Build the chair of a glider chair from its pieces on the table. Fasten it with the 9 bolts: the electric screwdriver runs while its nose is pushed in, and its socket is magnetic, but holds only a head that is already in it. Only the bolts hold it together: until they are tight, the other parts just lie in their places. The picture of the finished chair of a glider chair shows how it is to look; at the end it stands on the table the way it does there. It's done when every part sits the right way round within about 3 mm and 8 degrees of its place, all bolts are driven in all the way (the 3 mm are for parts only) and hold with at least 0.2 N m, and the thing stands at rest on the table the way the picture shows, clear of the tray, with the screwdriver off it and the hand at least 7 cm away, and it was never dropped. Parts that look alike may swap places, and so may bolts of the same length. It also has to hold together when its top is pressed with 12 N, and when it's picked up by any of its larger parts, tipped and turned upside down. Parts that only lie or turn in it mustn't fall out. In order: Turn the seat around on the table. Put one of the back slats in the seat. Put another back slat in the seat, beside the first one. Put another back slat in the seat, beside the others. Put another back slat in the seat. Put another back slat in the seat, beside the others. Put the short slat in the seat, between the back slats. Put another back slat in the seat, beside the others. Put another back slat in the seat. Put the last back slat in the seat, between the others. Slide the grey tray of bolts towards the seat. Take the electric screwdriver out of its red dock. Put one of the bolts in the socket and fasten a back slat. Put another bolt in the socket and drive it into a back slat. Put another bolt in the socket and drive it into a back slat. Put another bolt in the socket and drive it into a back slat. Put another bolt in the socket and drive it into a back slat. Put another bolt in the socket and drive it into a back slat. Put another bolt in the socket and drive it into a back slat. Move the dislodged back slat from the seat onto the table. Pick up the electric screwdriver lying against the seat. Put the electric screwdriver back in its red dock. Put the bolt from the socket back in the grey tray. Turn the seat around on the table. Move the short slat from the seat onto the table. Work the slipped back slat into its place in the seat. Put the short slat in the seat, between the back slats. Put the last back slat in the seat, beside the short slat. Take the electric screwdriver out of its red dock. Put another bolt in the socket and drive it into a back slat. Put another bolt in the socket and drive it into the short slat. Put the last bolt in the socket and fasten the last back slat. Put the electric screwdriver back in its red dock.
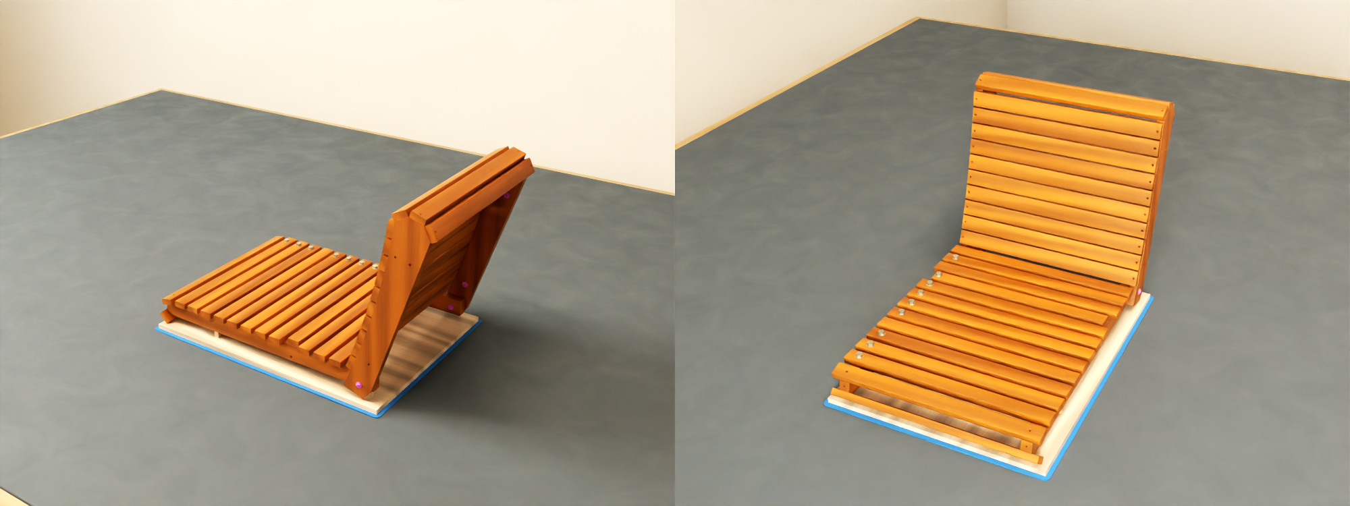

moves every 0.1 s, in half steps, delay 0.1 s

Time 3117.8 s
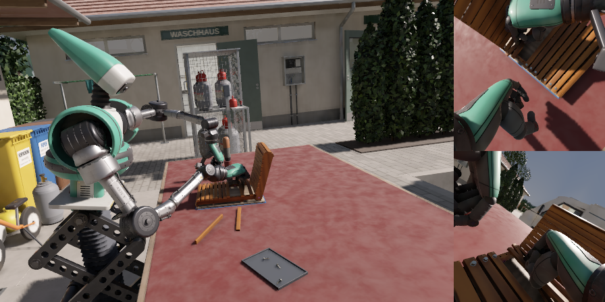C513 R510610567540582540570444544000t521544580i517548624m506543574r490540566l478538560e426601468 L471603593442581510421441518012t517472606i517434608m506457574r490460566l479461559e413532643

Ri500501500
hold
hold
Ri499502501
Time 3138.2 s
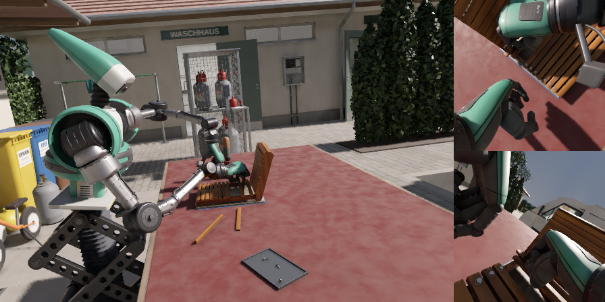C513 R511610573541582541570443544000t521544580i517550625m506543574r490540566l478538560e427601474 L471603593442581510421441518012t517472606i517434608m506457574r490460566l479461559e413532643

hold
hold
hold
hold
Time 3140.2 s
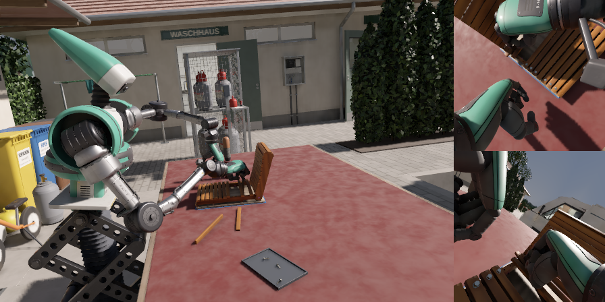C513 R511608572540583540570445545000t521544580i517549625m506543574r490540566l478538560e428600473 L471603593442581510421441519012t517472606i517434608m506457574r490460566l479461559e413532643

R497500450493500510500i500499500e527486444
R498504463495500508500
R499508483i500498500e521488471
R499506497i500499500
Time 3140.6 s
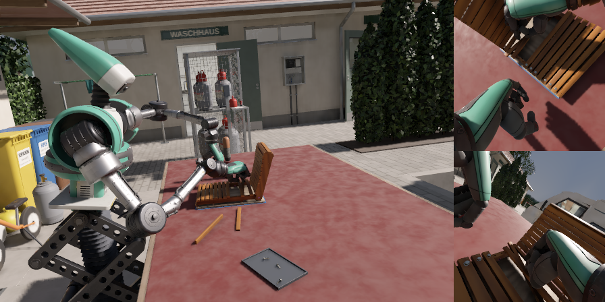C513 R510608564535586537573450546000t521544580i517549625m506543574r490540566l478538560e433598463 L471603593442581510421441518012t517472606i517434608m506457574r490460566l479461559e413532643

hold
hold
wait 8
R500502500
R500504500
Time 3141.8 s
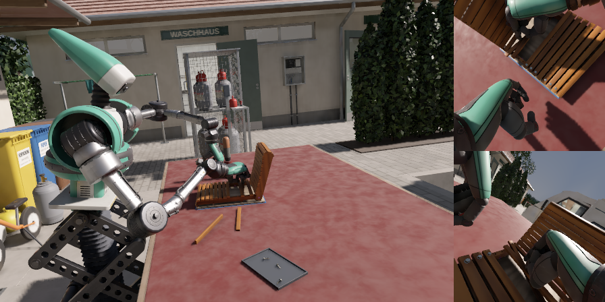C513 R510609564535586537573451547000t521544580i517548625m506543574r490540566l478538560e434597461 L471603593442581510421441518012t517472606i517434608m506457574r490460566l479461559e413532643

R500506500499500502500
R500506500
R500504500
R498504499
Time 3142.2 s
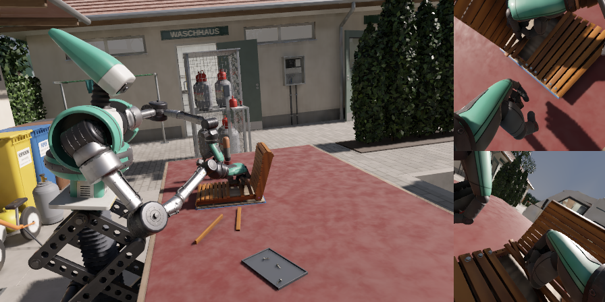C513 R510610564534587537574451547000t521544580i517548625m506543574r490540566l478538560e434597462 L471603593442581510421441518012t517472606i517434608m506457574r490460566l479461559e413532643

hold
R500502500
R500502500
R500504500
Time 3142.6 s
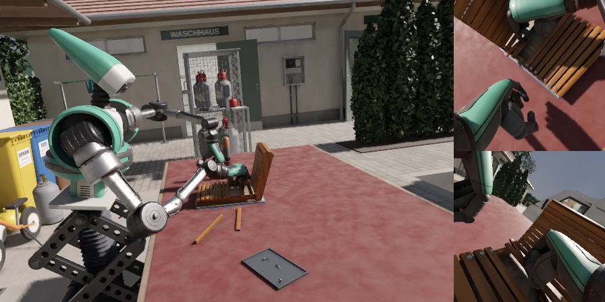C513 R510611564534587537574451547000t521544580i517548625m506543574r490540566l478538560e434597462 L471603593442581510421441518012t517472606i517434608m506457574r490460566l479461559e413532643

hold
R500504500
R500500500
hold
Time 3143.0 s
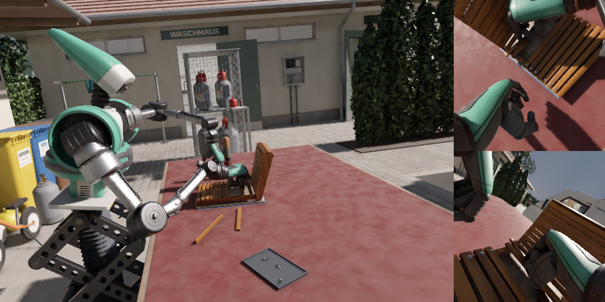C513 R510611564534586537574451547000t521544580i517548625m506543574r490540566l478538560e434597462 L471603593442581510421441518012t517472606i517434608m506457574r490460566l479461559e413532643

hold
hold
hold
hold
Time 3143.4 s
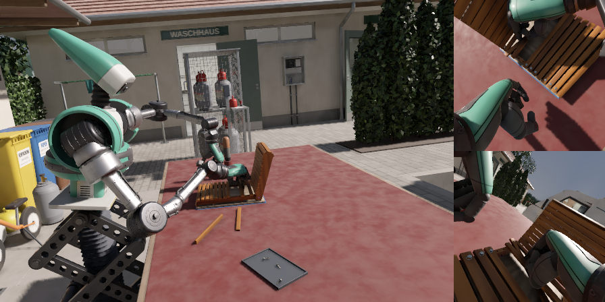C513 R510611564534587537574451547000t521544580i517548625m506543574r490540566l478538560e434597462 L471603593442581510421441518012t517472606i517434608m506457574r490460566l479461559e413532643

hold
R500502500
R500506500
R498508499
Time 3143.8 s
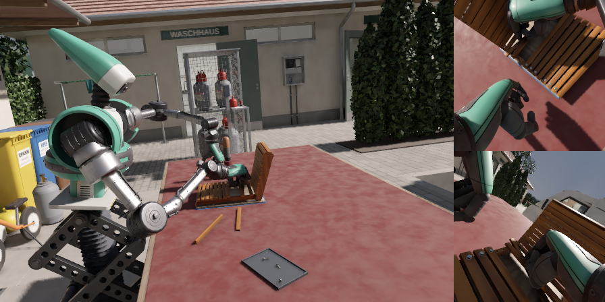C513 R510611564534587537574451547000t521544580i517548625m506543574r490540566l478538560e434597462 L471603593442581510421441518012t517472606i517434608m506457574r490460566l479461559e413532643

R498510499
hold
hold
Ri500498499
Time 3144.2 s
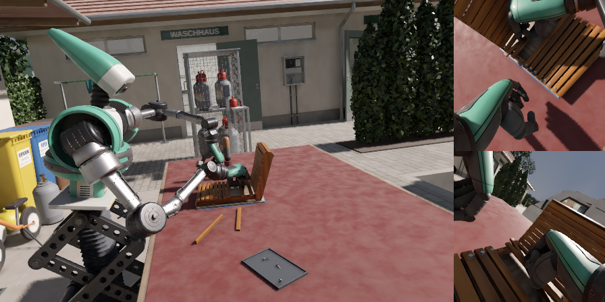C513 R510611563534586537573451547000t521544580i517549625m506543574r490540566l478538560e434597462 L471603593442581510421441518012t517472606i517434608m506457574r490460566l479461559e413532643

hold
hold
Ri501495498
Ri501495499
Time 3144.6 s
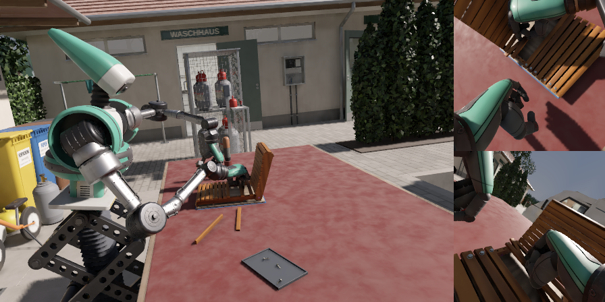C513 R510611563534586537573451547000t521544580i517550625m506543574r490540566l478538560e434597462 L471603593442581510421441518012t517472606i517434608m506457574r490460566l479461559e413532643

hold
Ri501495498
R500510500i500496499
hold
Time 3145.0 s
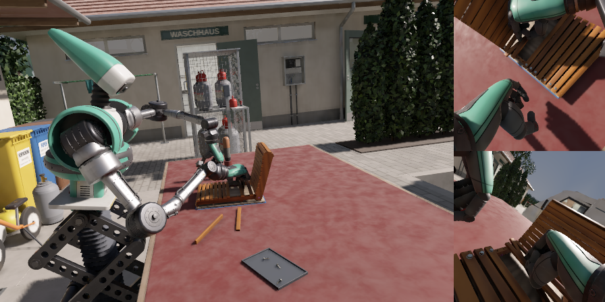C513 R510611563534586537573451547000t521544580i517549625m506543574r490540566l478538560e434597462 L471603593442581510421441518012t517472606i517434608m506457574r490460566l479461559e413532643

Ri500498499
Ri501496498
Ri501495498
Ri501494498
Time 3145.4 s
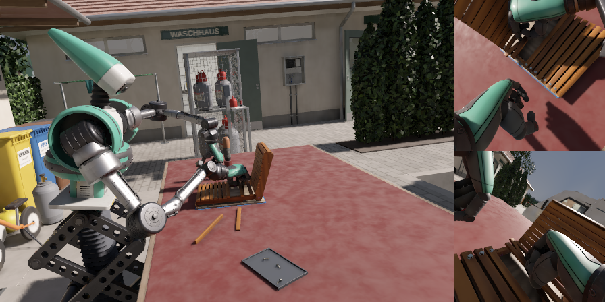C513 R510611563534586537573450547000t521544580i517549625m506543574r490540566l478538560e434597462 L471603593442581510421441518012t517472606i517434608m506457574r490460566l479461559e413532643

Ri501495498
Ri501493497
Ri501494498
Ri501493497
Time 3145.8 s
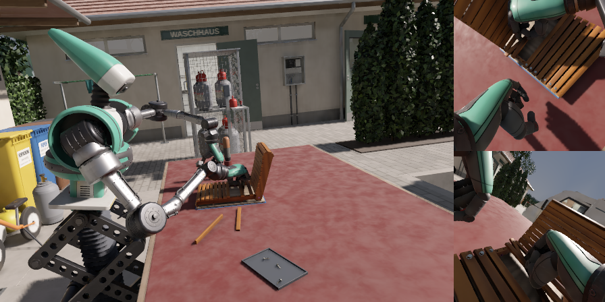C513 R510611564535586537573450547000t521544580i517549625m506543574r490540566l478538560e434597462 L471603593442581510421441518012t517472606i517434608m506457574r490460566l479461559e413532643

Ri501492497
Ri502492496
Ri501492497
Ri502491496
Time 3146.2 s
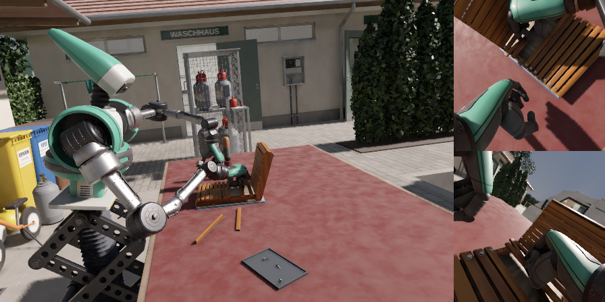C513 R510611564535586537573450546000t521544580i517548624m506543574r490540566l478538560e434597462 L471603593442581510421441518012t517472606i517434608m506457574r490460566l479461559e413532643

Ri501491496
Ri502490496
hold
Ri502490496
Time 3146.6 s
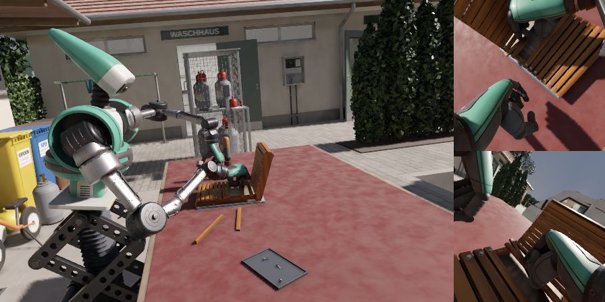C513 R510611563535586537573450546000t521544580i518546624m506543574r490540566l478538560e434597462 L471603593442581510421441518012t517472606i517434608m506457574r490460566l479461559e413532643

hold
Ri500492496
Ri499493496
hold
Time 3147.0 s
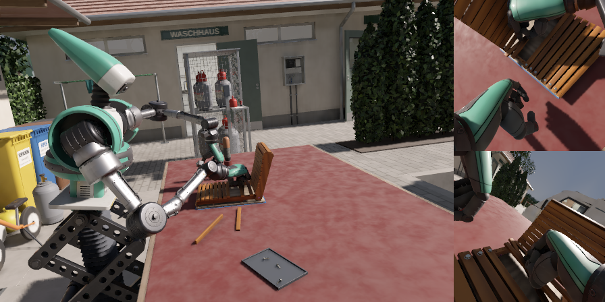C513 R510611563535586537573450546000t521544580i518545623m506543574r490540566l478538560e434597461 L471603593442581510421441518012t517472606i517434608m506457574r490460566l479461559e413532643

Ri502492496
hold
hold
Ri499490496
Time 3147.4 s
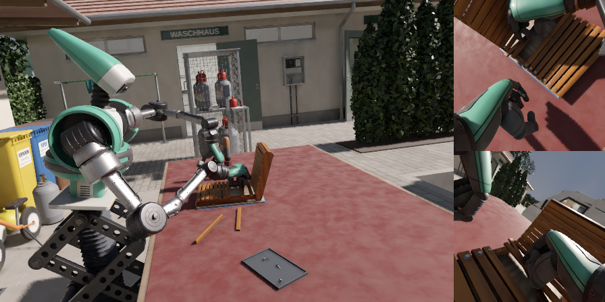C513 R511611563535586537573450546000t521544580i521545623m506543574r490540566l478538560e434597461 L471603593442581510421441518012t517472606i517434608m506457574r490460566l479461559e413532643

Ri498491496
R495512504
hold
Ri495493496
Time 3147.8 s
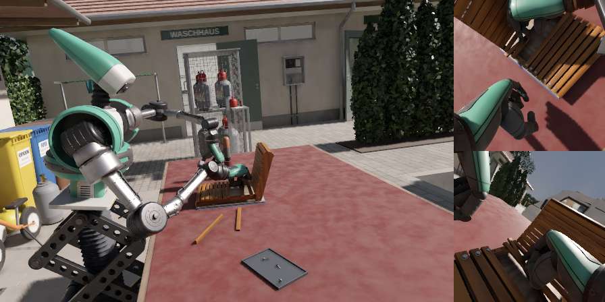C513 R511611563535586537574451546000t521543580i524543623m506543574r490540566l478538560e434597462 L471603593442581510421441518012t517472606i517434608m506457574r490460566l479461559e413532643

Ri495494496
Ri496493496
hold
Ri500493497
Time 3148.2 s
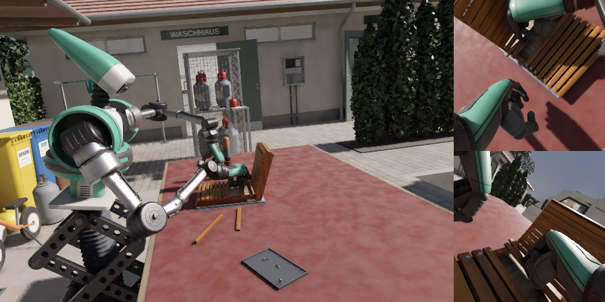C513 R511611563535586537573450546000t521544580i520544623m506543574r490540566l478538560e434597462 L471603593442581510421441518012t517472606i517434608m506457574r490460566l479461559e413532643

Ri497493497
Ri497494497
Ri500495497
Ri500495497
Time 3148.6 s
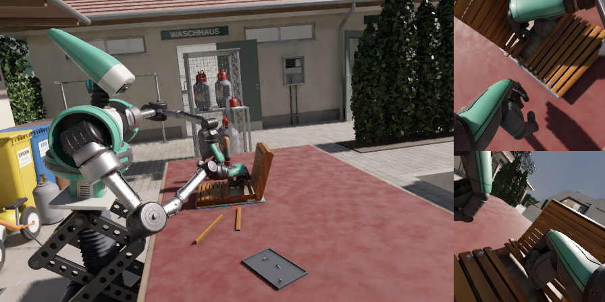C513 R510611563535586537573451546000t521544580i518544623m506543574r490540566l478538560e434597462 L471603593442581510421441518012t517472606i517434608m506457574r490460566l479461559e413532643

Ri500495498
Ri500495498
Ri500494497
hold
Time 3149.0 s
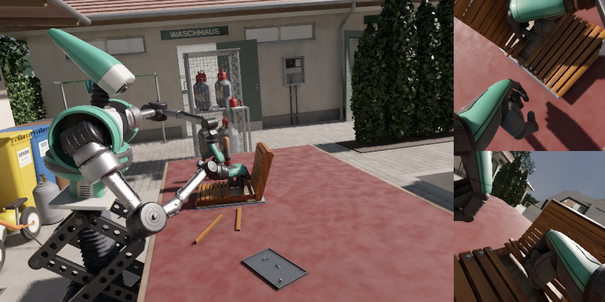C513 R510611563535586537573450547000t521544580i518545623m506543574r490540566l478538560e434597462 L471603593442581510421441518012t517472606i517434608m506457574r490460566l479461559e413532643

hold
hold
hold
hold
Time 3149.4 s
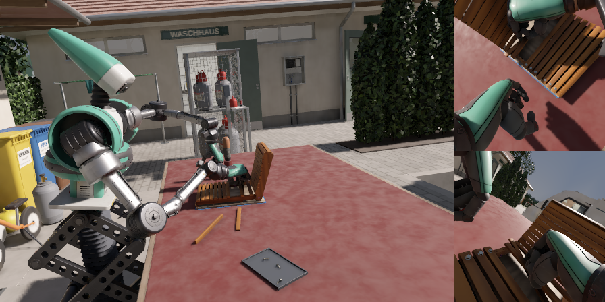C513 R510611563535586537573450546000t521544580i518545623m506543574r490540566l478538560e434597462 L471603593442581510421441518012t517472606i517434608m506457574r490460566l479461559e413532643

Ri501493497
hold
Ri501492496
Ri502491496
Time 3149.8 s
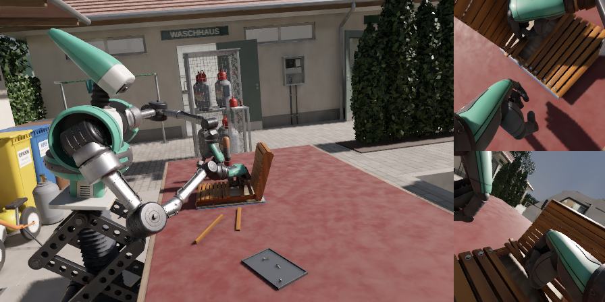C513 R510611563535586537573450546000t521544580i518545623m506543574r490540566l478538560e434597462 L471603593442581510421441518012t517472606i517434608m506457574r490460566l479461559e413532643

Ri502490495
hold
Ri502489495
Ri502490495
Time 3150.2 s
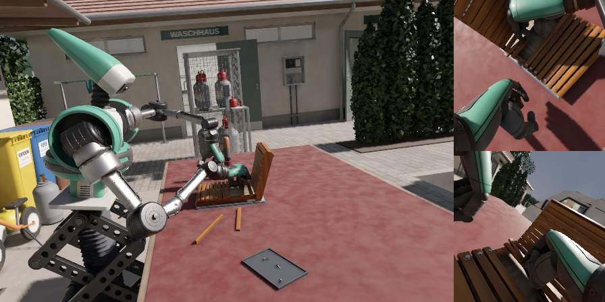C513 R511611563535586537573450546000t521544580i518544623m506543574r490540566l478538560e434597462 L471603593442581510421441518012t517472606i517434608m506457574r490460566l479461559e413532643

Ri502491496
hold
hold
hold
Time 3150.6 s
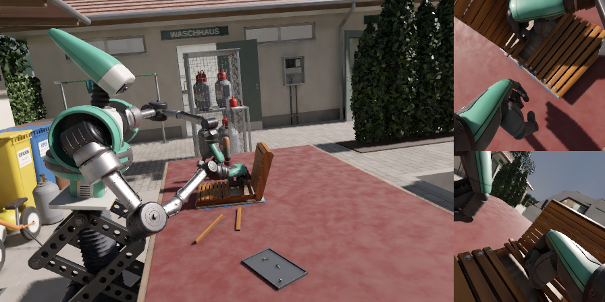C513 R511611564535586537573450546000t521544580i518543623m506543574r490540566l478538560e434597462 L471603593442581510421441518012t517472606i517434608m506457574r490460566l479461559e413532643

Ri502492496
hold
hold
hold
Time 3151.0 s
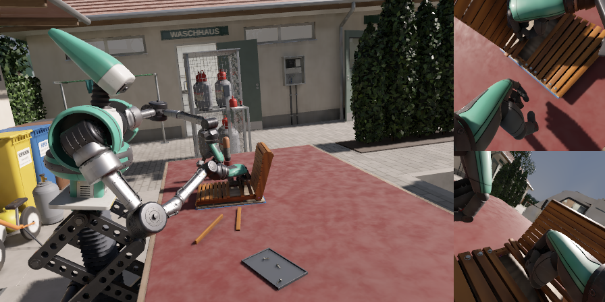C513 R511611564535586537573450546000t521544580i518544623m506543574r490540566l478538560e434597462 L471603593442581510421441518012t517472606i517434608m506457574r490460566l479461559e413532643

hold
R498512503
R497510505
R497510508
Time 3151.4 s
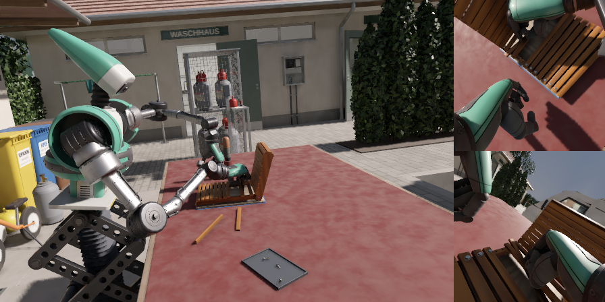C513 R511611564535586537573450546000t521544580i518543623m506543574r490540566l478538560e434597462 L471603593442581510421441518012t517472606i517434608m506457574r490460566l479461559e413532643

R496510509
R495510511
hold
R494510513
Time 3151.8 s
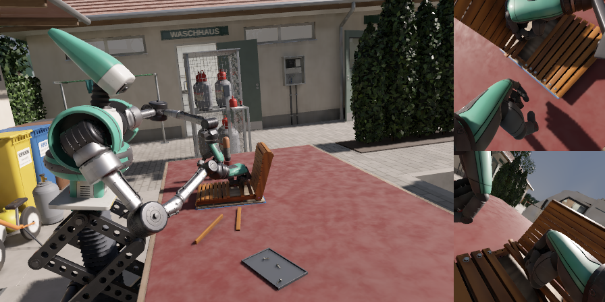C513 R511611564535586537574451546000t521544580i518541622m506543574r490540566l478538560e434597463 L471602593442581510421441518012t517472606i517434608m506457574r490460566l479461559e413532643

R494510513
R493510514i501495497
R493510514
R493510514
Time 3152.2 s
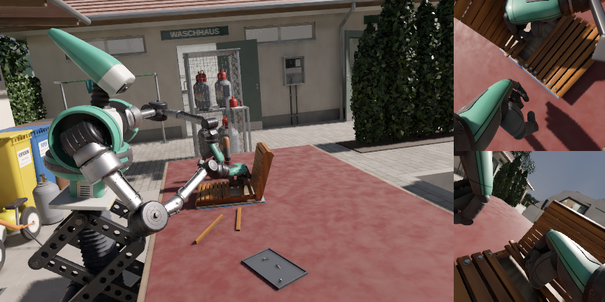C513 R511610565535586537573451547000t521544580i518541621m506543574r490540566l478538560e435597464 L471602593442581510421441518012t517472606i517434608m506457574r490460566l479461559e413532643

R494510513
R494510513i501495498
R494510513
R496510514
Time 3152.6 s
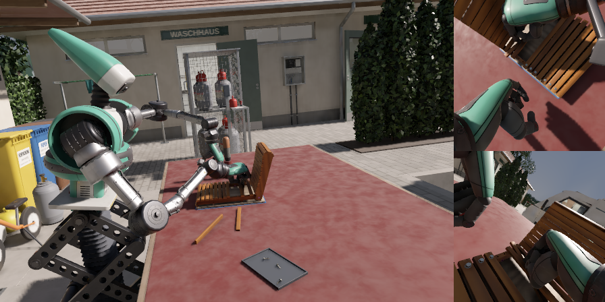C513 R511610566535586537573451547000t521544580i519541621m506543574r490540566l478538560e435597465 L471602593442581510421441518012t517472606i517434608m506457574r490460566l479461559e413532643

R496510514
R494510513i501495497
R494510513i501494497
R494510513
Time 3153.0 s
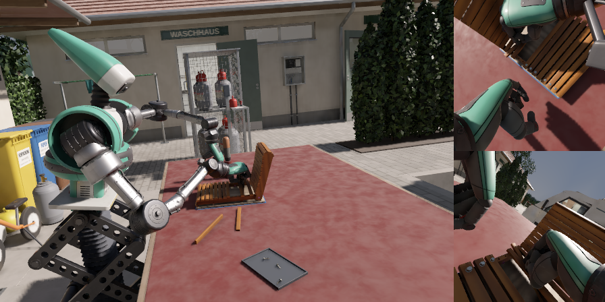C513 R511610568534586537573451547000t521544580i519540621m506543574r490540566l478538560e435597466 L471603593442581510421441518012t517472606i517434608m506457574r490460566l479461559e413532643

R495512511
hold
R495512508i501495498
hold
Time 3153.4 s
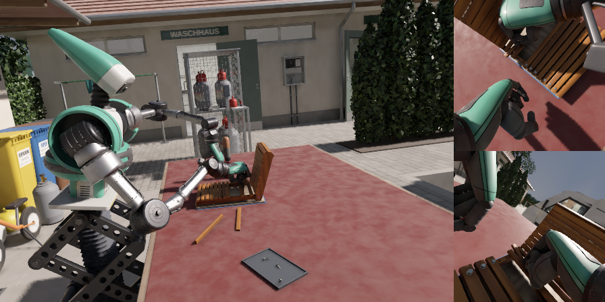C513 R511610569535586537573451547000t521544580i519539621m506543574r490540566l478538560e435597467 L471602593442581510421441518012t517472606i517434608m506457574r490460566l479461559e413532643

hold
Ri501496497
Ri500496498
Ri499498498
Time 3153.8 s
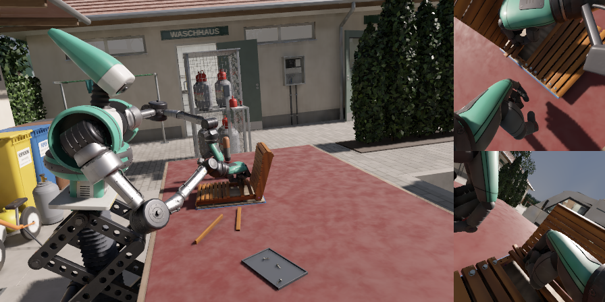C513 R511610569534586537573451547000t521544580i518542622m506543574r490540566l478538560e435597467 L471602593442581510421441518012t517472606i517434608m506457574r490460566l479461559e413532643

Ri498500500
hold
hold
Ri498500499
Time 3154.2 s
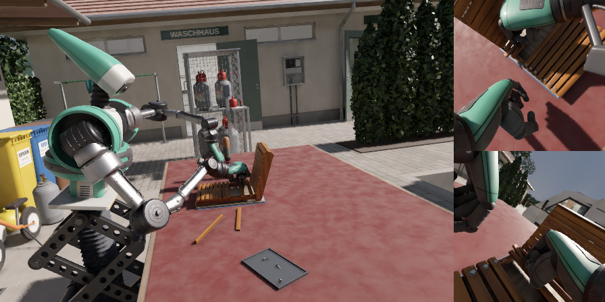C513 R511610569534586537573451547000t521544580i518542622m506543574r490540566l478538560e435597467 L471602593442581510421441518012t517472606i517434608m506457574r490460566l479461559e413532643

hold
hold
Ri498500500
Ri497501500
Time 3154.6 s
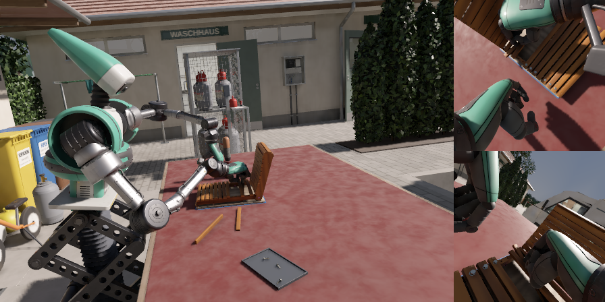C513 R511610569534586537573451547000t521544580i518543622m506543574r490540566l478538560e435597467 L471602593442581510421441518012t517472606i517434608m506457574r490460566l479461559e413532643

Ri498500500
Ri498499499
Ri498499500
Ri499498499
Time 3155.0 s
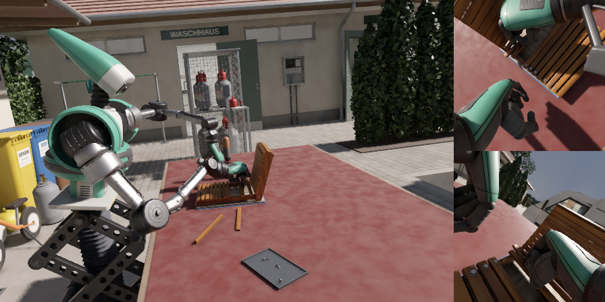C513 R511610569534586537573451547000t521544580i518543622m506543574r490540566l478538560e435597467 L471602593442581510421441518012t517472606i517434608m506457574r490460566l479461559e413532643

hold
Ri500496498
hold
R499512502
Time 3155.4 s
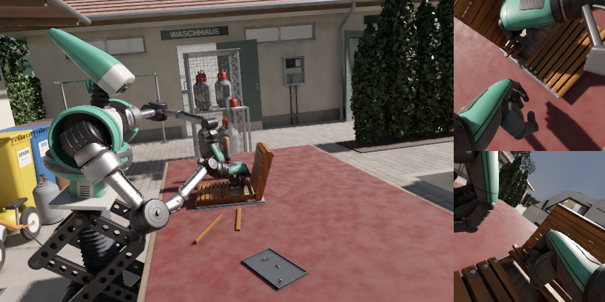C513 R511610569534586537573451547000t521544580i518543622m506543574r490540566l478538560e435597467 L471602593442581510421441518012t517472606i517434608m506457574r490460566l479461559e413532643

Ri500495498
Ri501495498
Ri501494497
hold
